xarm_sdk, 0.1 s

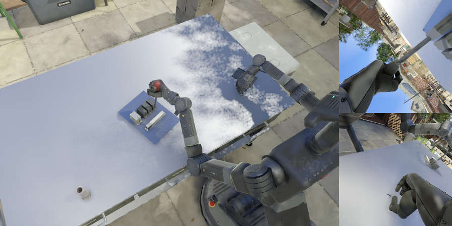R 512 -229 24, -10 2 -99, -25 97 4, 5, tips 18 32 106, 18 62 108, 6 43 74, -10 40 66, -22 39 60. L 691 363 231, 50 86 -4, -86 50 8, 0, tips 35 -63 103, 20 -36 70, 5 -35 70, -9 -31 65, -21 -30 63. Base. Camera 28 654 1244, 41 -28 -87, -50 -86 4
right.set_servo_cartesian([511.7, -228.8, 23.8, 177.5, -5.2, -165.4])
right.set_gripper_position(47)
right.move_thumb(17.7, 32.4, 105.9)
right.move_index(17.8, 62.1, 107.7)
right.move_middle(6.3, 43.3, 73.9)
right.move_ring(-10.0, 40.2, 66.0)
right.move_little(-21.6, 38.7, 59.9)
left.set_servo_cartesian([691.1, 362.9, 231.1, 117.2, 84.9, 176.9])
left.set_gripper_position(0)
left.move_thumb(35.2, -62.7, 103.2)
left.move_index(19.8, -36.0, 69.9)
left.move_middle(5.5, -35.1, 70.0)
left.move_ring(-8.8, -30.8, 65.0)
left.move_little(-21.4, -29.6, 63.3)
base.move(0.0, 0.0, 0.0)

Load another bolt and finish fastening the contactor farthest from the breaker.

right.set_servo_cartesian([502.8, -228.5, 4.7, 177.5, -5.3, -164.1])
right.set_gripper_position(48)
right.move_thumb(17.7, 32.3, 105.9)
right.move_index(18.1, 62.2, 107.6)
right.move_middle(6.7, 43.7, 73.5)
right.move_little(-21.3, 38.6, 59.9)
left.set_servo_cartesian([690.9, 362.5, 231.8, 120.3, 84.8, 179.9])
left.move_thumb(34.0, -65.3, 102.2)
left.move_index(20.4, -43.8, 56.7)
left.move_middle(5.5, -44.9, 56.8)
left.move_ring(-10.2, -41.8, 55.7)
left.move_little(-21.6, -40.6, 46.3)
base.move(0.0, -0.1, 0.0)
